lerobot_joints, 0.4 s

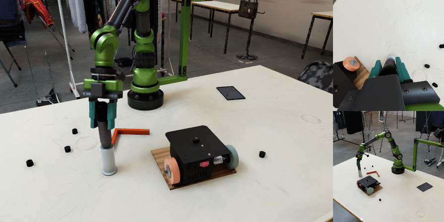R joints 23 19 -18 100 -1 48 -22, 387 -296 177, 30 -20 -93, -60 -80 -2, 38. Camera 999 -427 557, -77 42 -49, 47 88 2
{"j1.pos": 22.9, "j2.pos": 18.8, "j3.pos": -18.4, "j4.pos": 100.1, "j5.pos": -0.6, "j6.pos": 48.0, "j7.pos": -22.1, "grip.pos": 41}

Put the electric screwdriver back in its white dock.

{"j1.pos": 22.7, "j2.pos": 18.9, "j3.pos": -18.6, "j4.pos": 100.2, "j5.pos": -1.0, "j6.pos": 47.9, "j7.pos": -21.8, "grip.pos": 64}
